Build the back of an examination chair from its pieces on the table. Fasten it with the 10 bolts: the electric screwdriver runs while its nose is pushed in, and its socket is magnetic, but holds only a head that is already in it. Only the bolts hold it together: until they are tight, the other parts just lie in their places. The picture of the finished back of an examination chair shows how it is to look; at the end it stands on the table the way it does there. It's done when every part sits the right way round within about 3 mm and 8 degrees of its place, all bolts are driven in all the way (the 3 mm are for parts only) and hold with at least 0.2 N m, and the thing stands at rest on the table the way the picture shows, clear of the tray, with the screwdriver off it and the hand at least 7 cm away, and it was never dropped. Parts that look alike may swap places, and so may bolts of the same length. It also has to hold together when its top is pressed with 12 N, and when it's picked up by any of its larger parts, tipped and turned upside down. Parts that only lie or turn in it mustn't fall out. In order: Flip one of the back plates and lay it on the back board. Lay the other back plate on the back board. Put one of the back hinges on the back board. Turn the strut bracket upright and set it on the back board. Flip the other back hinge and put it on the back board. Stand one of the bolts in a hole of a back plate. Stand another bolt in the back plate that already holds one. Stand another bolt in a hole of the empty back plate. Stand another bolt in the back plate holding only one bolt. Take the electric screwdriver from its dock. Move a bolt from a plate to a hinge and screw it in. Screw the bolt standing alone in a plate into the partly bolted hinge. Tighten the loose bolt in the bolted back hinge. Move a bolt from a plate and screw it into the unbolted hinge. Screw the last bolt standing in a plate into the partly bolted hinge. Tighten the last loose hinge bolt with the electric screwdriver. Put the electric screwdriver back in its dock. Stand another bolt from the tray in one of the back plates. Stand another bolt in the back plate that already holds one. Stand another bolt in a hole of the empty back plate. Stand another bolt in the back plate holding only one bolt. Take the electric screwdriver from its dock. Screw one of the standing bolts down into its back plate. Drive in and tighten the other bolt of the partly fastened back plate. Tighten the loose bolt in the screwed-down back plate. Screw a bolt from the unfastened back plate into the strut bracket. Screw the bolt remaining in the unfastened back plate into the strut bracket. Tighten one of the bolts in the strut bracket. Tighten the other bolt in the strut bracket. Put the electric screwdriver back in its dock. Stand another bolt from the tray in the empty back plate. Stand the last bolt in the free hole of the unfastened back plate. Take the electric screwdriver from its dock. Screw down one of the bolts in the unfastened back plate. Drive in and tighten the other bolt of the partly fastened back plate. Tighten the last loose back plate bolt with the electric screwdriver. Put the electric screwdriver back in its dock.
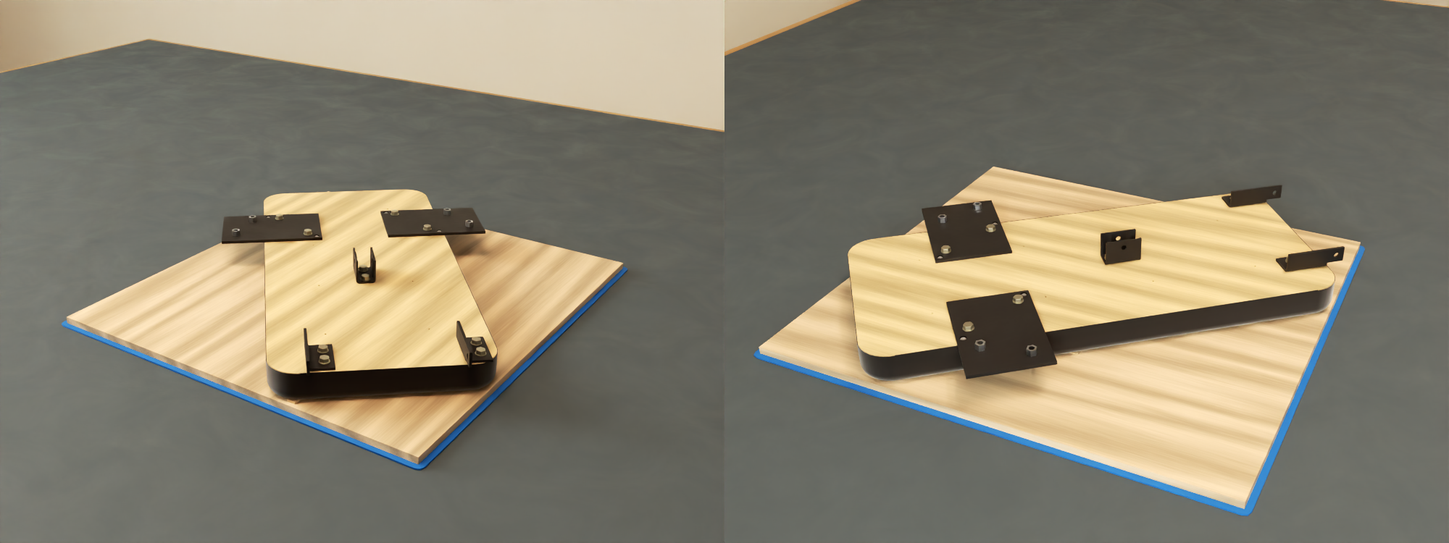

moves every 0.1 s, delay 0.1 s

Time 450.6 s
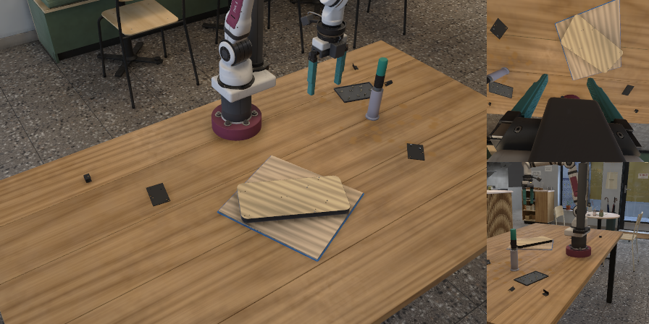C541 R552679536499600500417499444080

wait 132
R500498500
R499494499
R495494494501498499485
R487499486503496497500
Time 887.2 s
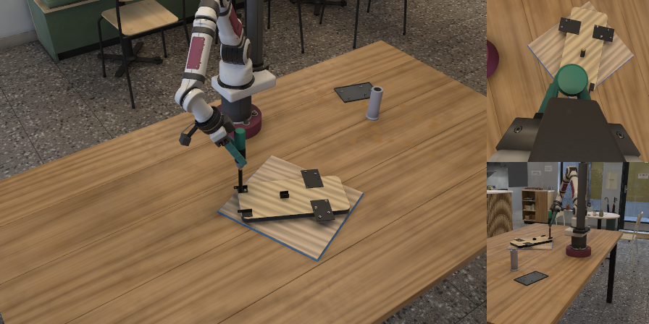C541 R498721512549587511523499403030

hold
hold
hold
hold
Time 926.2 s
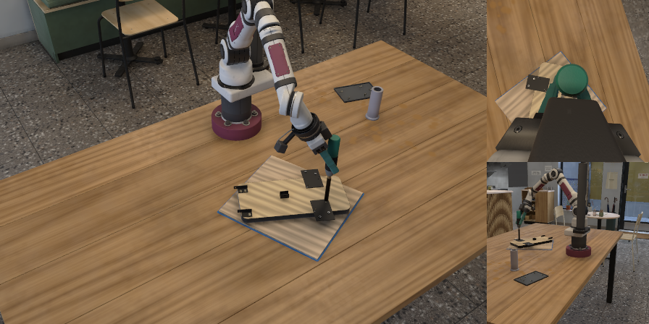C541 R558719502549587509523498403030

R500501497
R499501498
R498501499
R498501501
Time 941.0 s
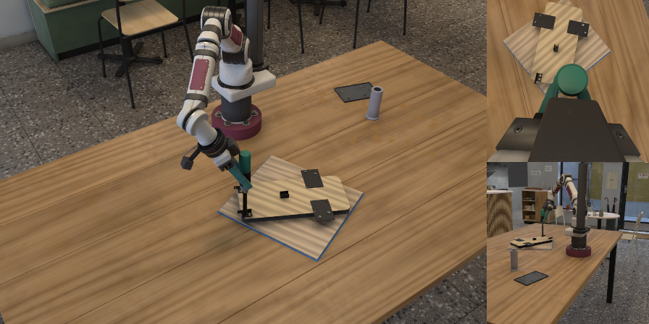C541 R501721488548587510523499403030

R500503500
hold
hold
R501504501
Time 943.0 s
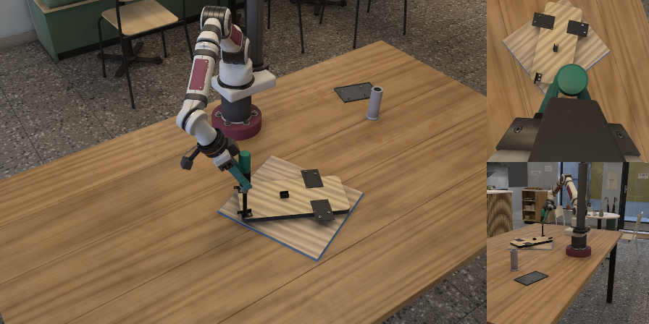C541 R501721488549587510522498403030

hold
hold
hold
hold
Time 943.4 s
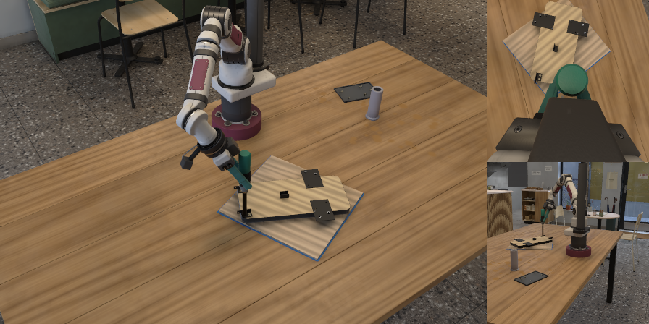C541 R501721488548587510523499403030

hold
hold
hold
hold
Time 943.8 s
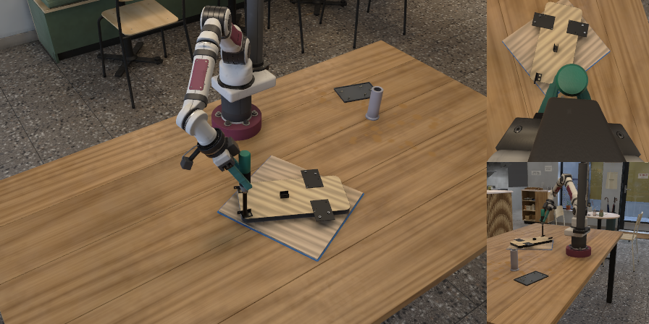C541 R501721488549587510522498403030

hold
hold
hold
hold
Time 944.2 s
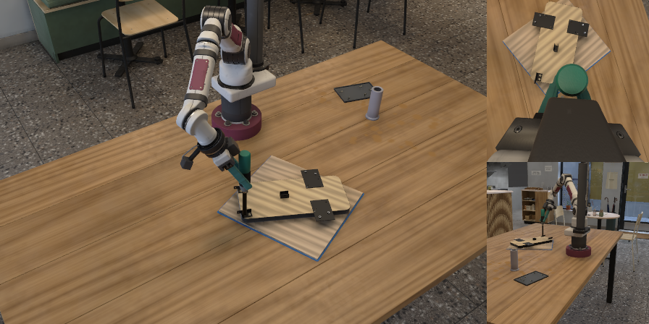C541 R501721488548587510523499403030

hold
hold
R500503500
R499501501
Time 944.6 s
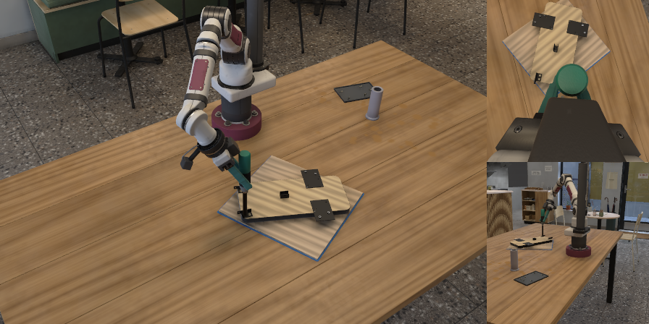C541 R501721488549587510522498403030

R500500501
hold
hold
hold
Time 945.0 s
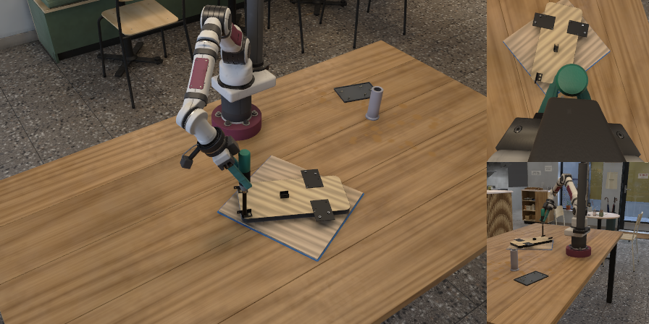C541 R501720488548587510523499403030

hold
hold
hold
hold
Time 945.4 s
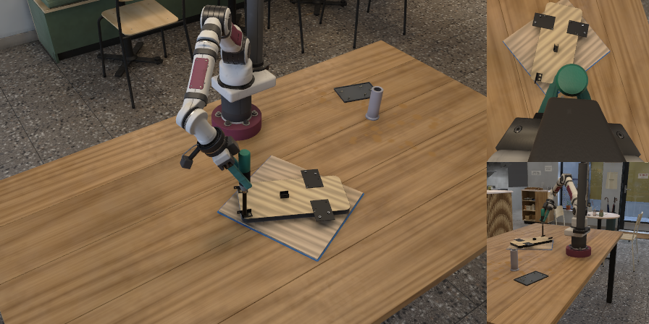C541 R501720488548587510523499403030

hold
hold
hold
hold
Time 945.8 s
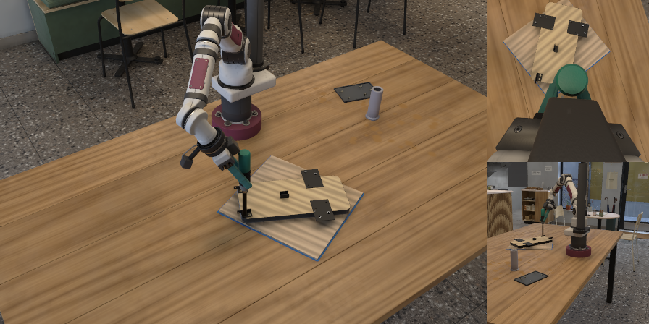C541 R501720488548587510523499403030

R500500500
R501498500
hold
R500499499
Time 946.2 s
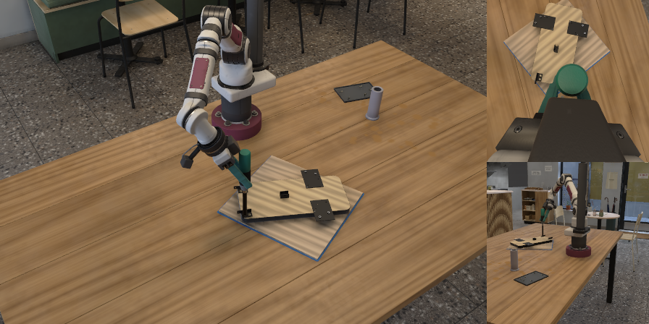C541 R501720488548587510523499403030

R499500500
R499500501
R499500502
R500501502
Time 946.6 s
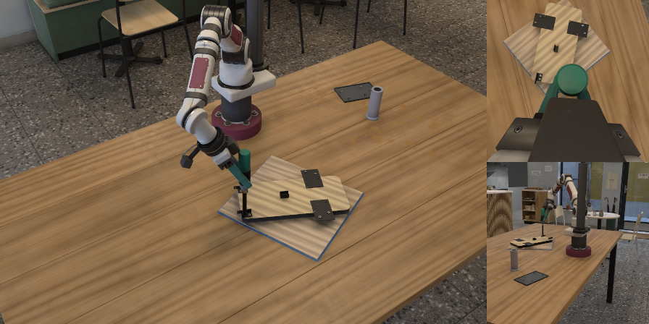C541 R501720488548587510523499403030

R501501502
R502500501
R502500499
hold
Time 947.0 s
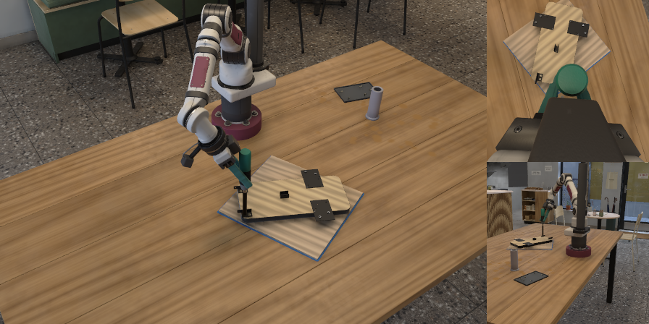C541 R501720489548587509523498403030

R500501499
R499501499
hold
R499501500
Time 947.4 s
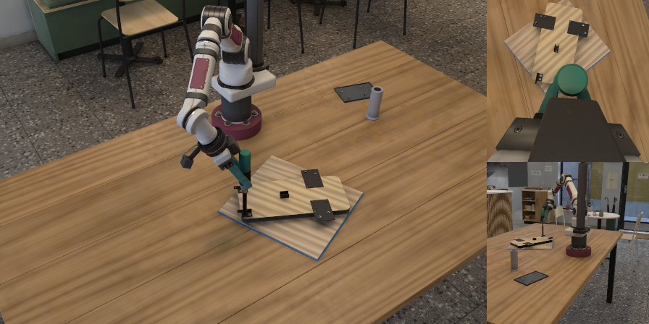C541 R501720489548587511523499403030

hold
R500501501
R501501501
R502501500
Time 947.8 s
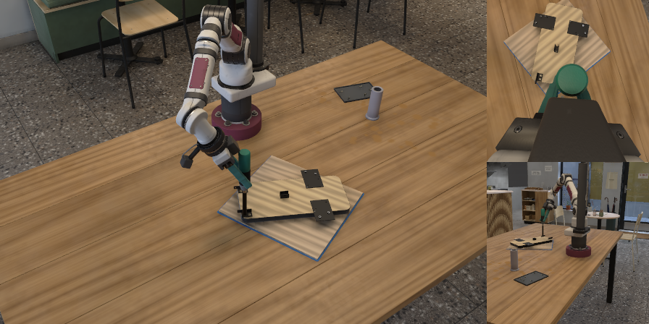C541 R501720489548587510523499403030

R502501499
R502501498
R501501499
R500501500
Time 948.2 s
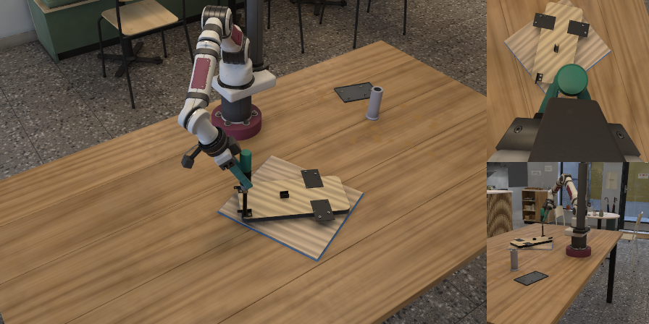C541 R501720489547587511523500403030

hold
R500501500
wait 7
R501502500
R501503500
